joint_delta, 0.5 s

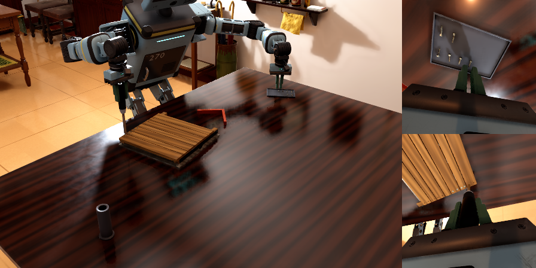R joints 140 65 -93 82 -84 104 8, 527 -482 221, 0 0 -100, 17 -99 0, 29. L joints 106 62 -77 85 -98 87 -19, 549 442 30, 0 0 -100, -66 -75 0, 9. Torso joints 330. Base. Camera 1921 -1150 920, -69 53 -50, 61 79 0

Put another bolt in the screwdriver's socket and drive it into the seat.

R497503501505499495502471 L500500500500500500500501 B500500500
